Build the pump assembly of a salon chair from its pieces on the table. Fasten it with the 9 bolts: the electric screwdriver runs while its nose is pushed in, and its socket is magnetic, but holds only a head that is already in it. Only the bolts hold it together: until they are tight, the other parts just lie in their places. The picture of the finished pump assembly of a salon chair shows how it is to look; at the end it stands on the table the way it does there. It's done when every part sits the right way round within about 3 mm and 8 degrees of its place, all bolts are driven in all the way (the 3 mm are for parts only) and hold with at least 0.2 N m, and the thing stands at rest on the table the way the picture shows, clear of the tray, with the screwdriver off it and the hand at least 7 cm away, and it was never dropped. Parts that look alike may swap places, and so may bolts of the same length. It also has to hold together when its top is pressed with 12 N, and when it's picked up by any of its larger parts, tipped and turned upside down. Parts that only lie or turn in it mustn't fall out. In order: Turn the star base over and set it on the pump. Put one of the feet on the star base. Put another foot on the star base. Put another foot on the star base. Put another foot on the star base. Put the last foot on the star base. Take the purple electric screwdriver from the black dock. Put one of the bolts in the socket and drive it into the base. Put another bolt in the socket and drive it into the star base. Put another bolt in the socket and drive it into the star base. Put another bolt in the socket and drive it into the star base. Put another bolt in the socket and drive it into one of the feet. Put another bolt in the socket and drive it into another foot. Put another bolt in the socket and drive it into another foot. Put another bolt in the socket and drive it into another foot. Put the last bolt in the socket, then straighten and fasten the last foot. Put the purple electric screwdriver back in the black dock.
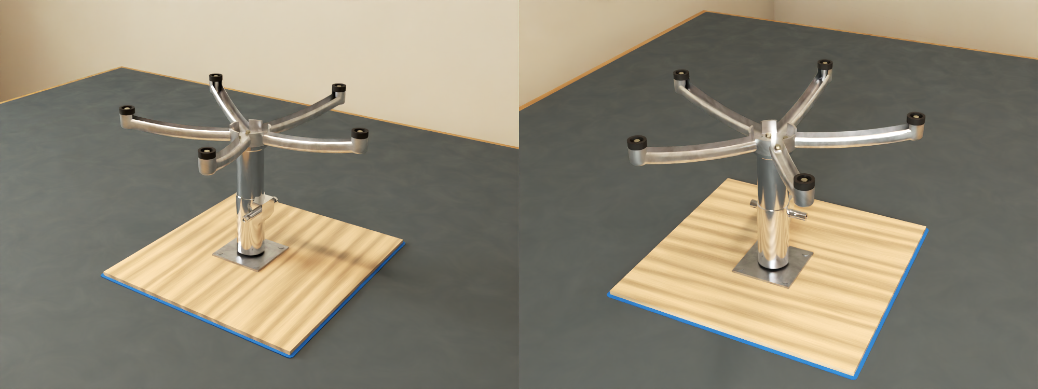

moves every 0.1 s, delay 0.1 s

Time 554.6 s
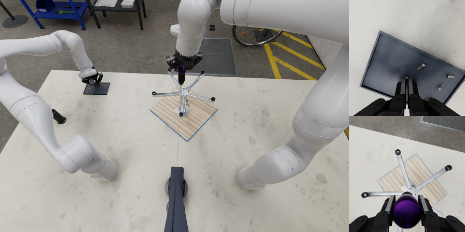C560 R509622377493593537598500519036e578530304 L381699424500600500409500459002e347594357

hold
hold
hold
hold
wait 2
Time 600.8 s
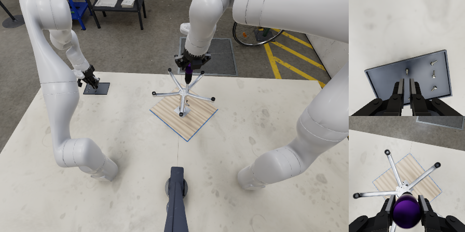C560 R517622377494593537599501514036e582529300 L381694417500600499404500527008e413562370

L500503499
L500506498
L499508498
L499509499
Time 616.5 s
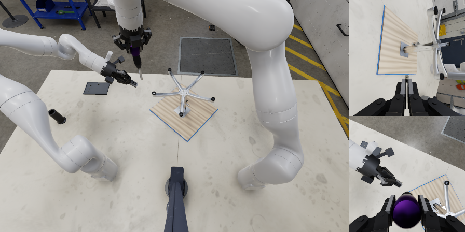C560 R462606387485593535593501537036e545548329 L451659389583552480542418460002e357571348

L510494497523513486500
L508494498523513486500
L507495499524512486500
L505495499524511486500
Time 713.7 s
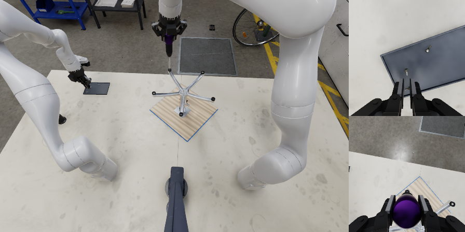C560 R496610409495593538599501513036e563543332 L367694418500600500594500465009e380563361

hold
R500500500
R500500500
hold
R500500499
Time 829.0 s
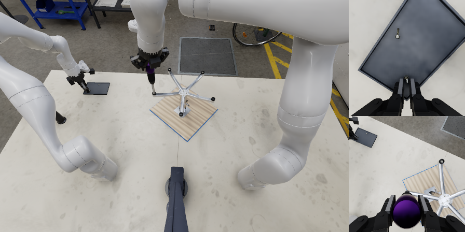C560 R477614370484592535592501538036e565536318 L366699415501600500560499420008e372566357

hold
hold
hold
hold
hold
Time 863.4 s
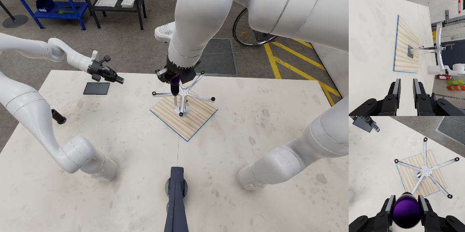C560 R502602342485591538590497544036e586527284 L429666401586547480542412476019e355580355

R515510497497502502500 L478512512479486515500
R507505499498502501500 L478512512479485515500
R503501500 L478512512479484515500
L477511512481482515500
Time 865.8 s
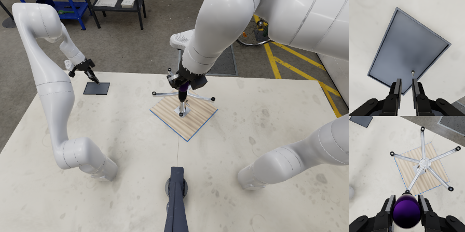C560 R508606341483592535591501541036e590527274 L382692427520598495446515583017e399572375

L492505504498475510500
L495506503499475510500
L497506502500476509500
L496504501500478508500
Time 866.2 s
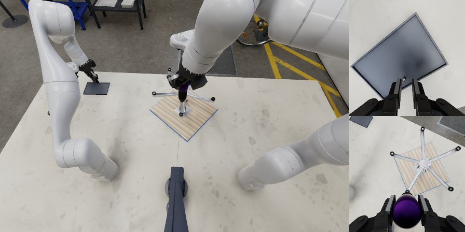C560 R508606341483592535591501541036e590527274 L379695428508600498418507557017e409571377

L498502501500484506500
L500503501500490504500
L499504500500494502500
L500505500500498501500
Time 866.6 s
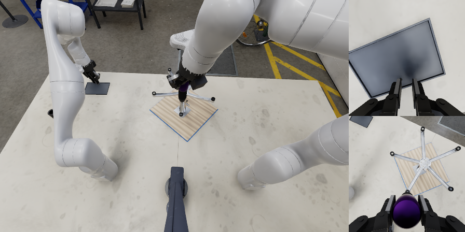C560 R508606341483592535591501541036e590527274 L378696429500600499407500537017e417572378

L500505500
L501504499
L499503497
L499502495
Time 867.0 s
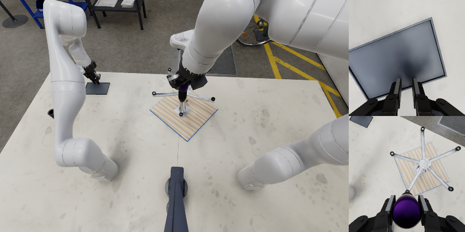C560 R508606341483592535591501541036e590527274 L378698429500600500407500537017e417573379

L498502494
L497503493
L497502493
L498502493
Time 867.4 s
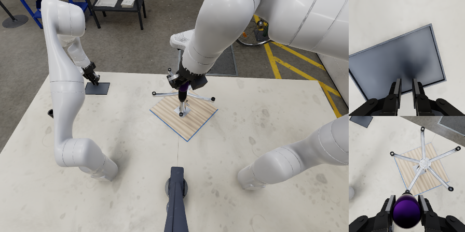C560 R508606341483592535591501541036e590527274 L377698427500600500407500537017e417572378

L498502493
L498502494
L498502495
hold
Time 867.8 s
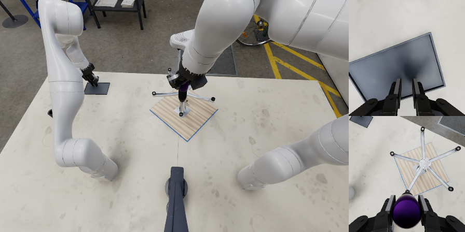C560 R508606341483592535591501541036e590527274 L377698425500600500407500537017e416570377

L500499499
L500496500
L501495501500502500500
L502496502500506500497
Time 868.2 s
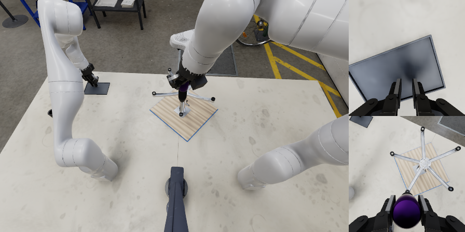C560 R508606341483592535591501541036e590527274 L377697424500600499407500537017e416570377

L505498501500511500500
L506498502500516500494
L508497503500521500504
L509497502500524500500
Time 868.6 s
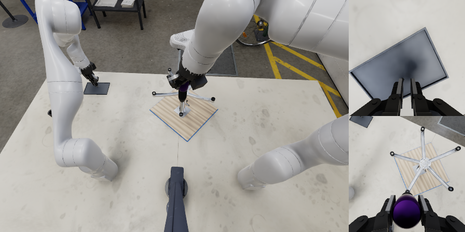C560 R508606341483592535591501541036e590527274 L379696425500600499416500554011e416569376

L509497502500523500500
L508498502500521500500
L506499502500516500500
L504498501500510500503
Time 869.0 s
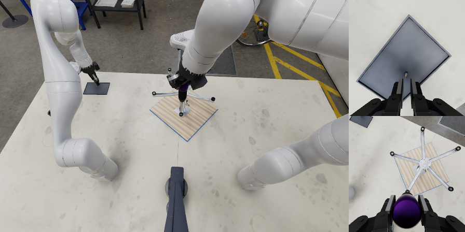C560 R508606341483592535591501541036e590527274 L382695425500600499438500579011e415567374

L502499500500505500500
L501500500500501500495
L500500500500500500500
hold
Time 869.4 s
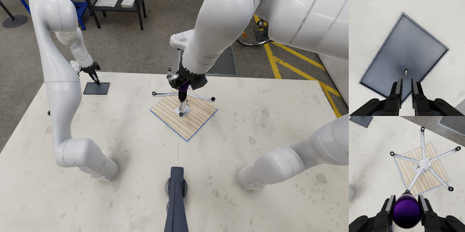C560 R508606341483592535591501541036e590527274 L383695425500600499443500582014e415566374

L500500500
hold
hold
hold
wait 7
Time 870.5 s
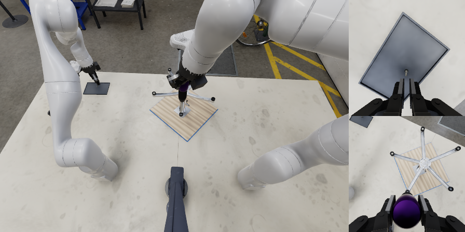C560 R508606341483592535591501541036e590527274 L383695425500600499443500582008e415566374

hold
hold
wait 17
R500501500
R500502500
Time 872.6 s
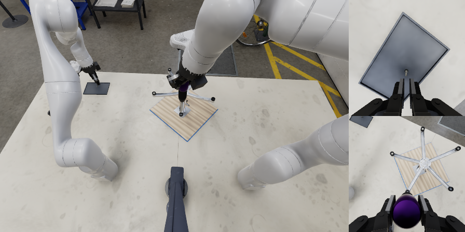C560 R508606341483592535591501541036e590527274 L383695425500600499443500582008e415566374

R500503500
R501504501
R501506501
R500506501
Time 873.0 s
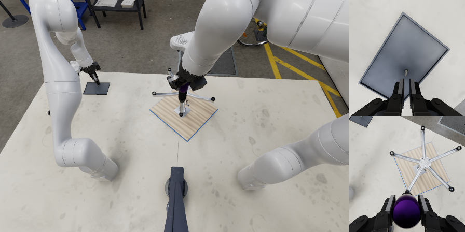C560 R508607341483592535591501541036e590527275 L383695425500600499443500582008e415566374

R500504500
R500503499
R500502500
R500501500
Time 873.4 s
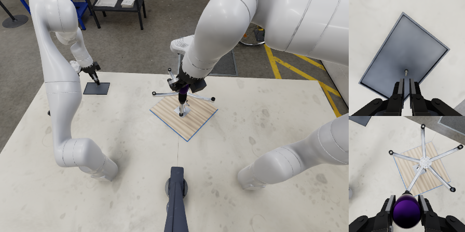C560 R508610341483592535591501541036e589527275 L383695425500600499443500582008e415566374

hold
R500500500
R500500500
R500501500
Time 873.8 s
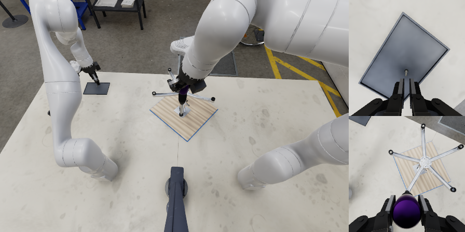C560 R508610341483592535591501541036e589527275 L383695425500600499443500582008e415566374

R500501500
R500501500
R500501499
R500501499
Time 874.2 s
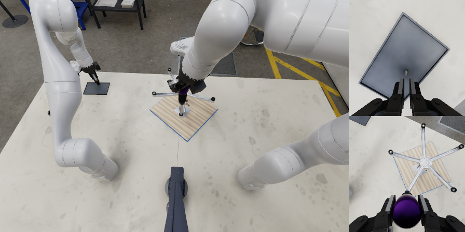C560 R508611341483592535591501541036e589527275 L383695425500600499443500582008e415566374

R500501500
hold
hold
hold
hold
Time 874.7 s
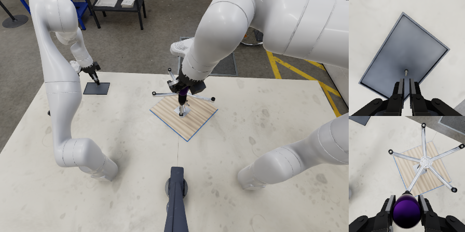C560 R508612341483592535591501541036e589527275 L383695425500600499443500582008e415566374

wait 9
R500499499
hold
R500499500
hold
hold
R500500500
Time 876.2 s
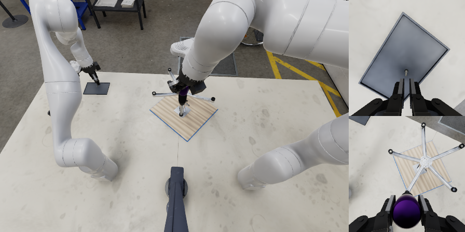C560 R508612341483592535591501541036e589527275 L383695425500600499443500582008e415566374

hold
R500501500
hold
R500501500
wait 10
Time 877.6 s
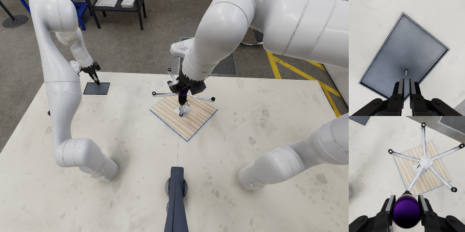C560 R508612341483592535591501541036e589527275 L383695425500600499443500582008e415566374

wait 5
R499502500
hold
R498502501
hold
R500501500
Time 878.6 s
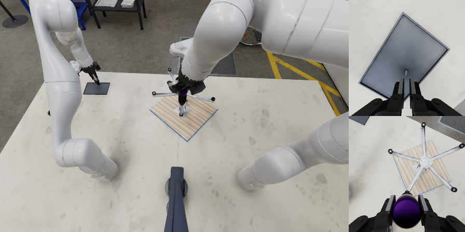C560 R508612341484593534591501541036e589527276 L383695425500600499443500582008e415566374

R501501499
hold
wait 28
R499502499
hold
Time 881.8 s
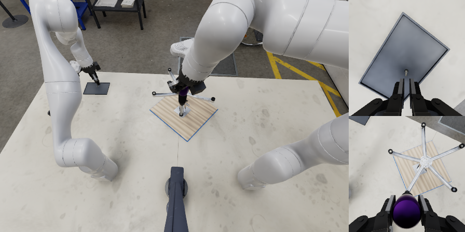C560 R508612341483592535591501541036e589527275 L383695425500600499443500582008e415566374

R498502499
R499502499
R501501500
hold
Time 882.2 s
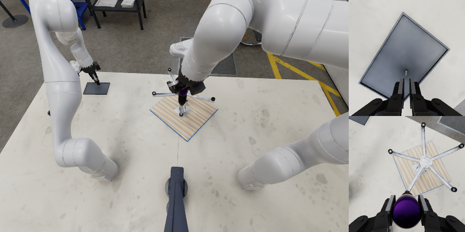C560 R508612341484592535591500541036e589527276 L383695425500600499443500582008e415566374

hold
hold
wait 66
R501503500
R501505500
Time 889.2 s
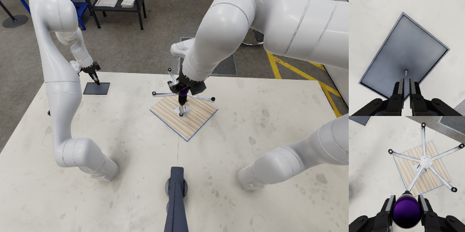C560 R508612341483592535591501541036e590527275 L383695425500600499443500582008e415566374

R501505500
R500505500
hold
R500505500
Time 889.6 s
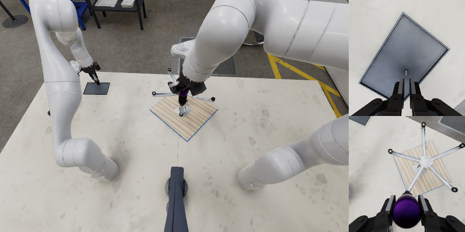C560 R508613341483592535591501541036e590527274 L383695425500600499443500582008e415566374

hold
hold
hold
hold
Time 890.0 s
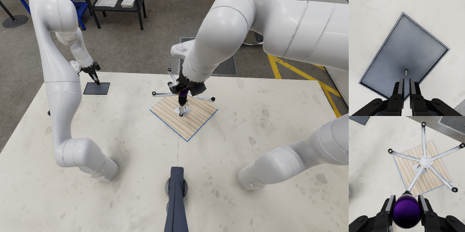C560 R508613341483592535591501541036e589527275 L383695425500600499443500582008e415566374

hold
R501505500
hold
L500501500
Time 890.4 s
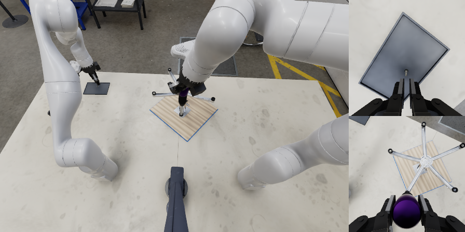C560 R508613341483592535591501541036e590527275 L383695425500600499443500582008e415566374

L500503499
R500505500 L499506499
R500506500 L499509499
L499510499
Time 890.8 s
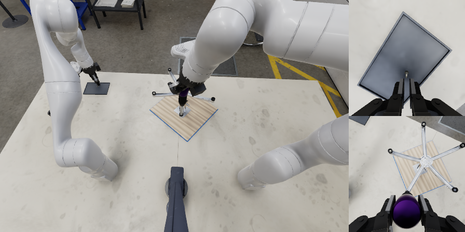C560 R508613341483592535591501541036e590527275 L383696425500600499443500582008e415567374

L500509499
L500507499
L500504499
hold
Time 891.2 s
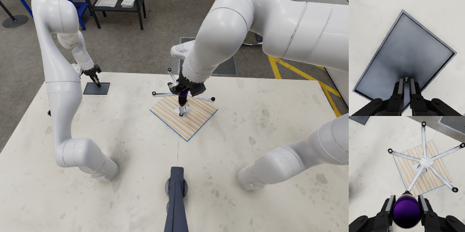C560 R508613341483592535591501541036e589527275 L383699425500600500443500582008e414568375

hold
R501506500 L501503499500500500495
hold
hold
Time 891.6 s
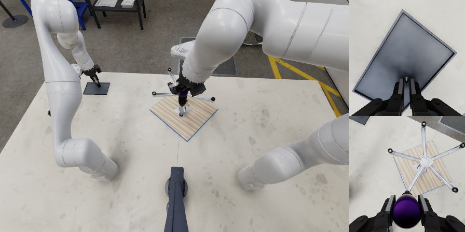C560 R508613341483592535591501541036e589527275 L383699425500600500444500583008e414568375

hold
L500503500
hold
hold
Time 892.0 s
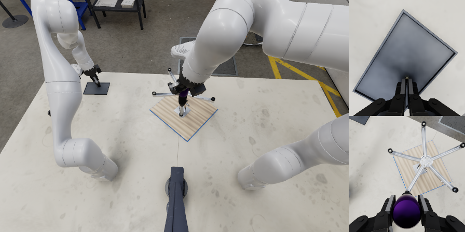C560 R508613341483592535591501541036e589527275 L383699425500600500444500583002e414568375

hold
hold
R500506500
hold
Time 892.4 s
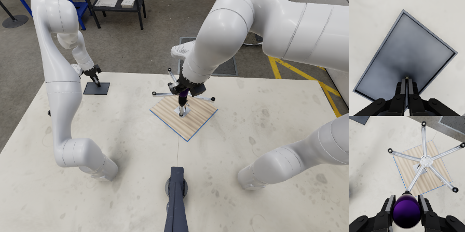C560 R508613341483592535591501541036e589527275 L383699425500600500444500583002e414568375

hold
hold
hold
hold
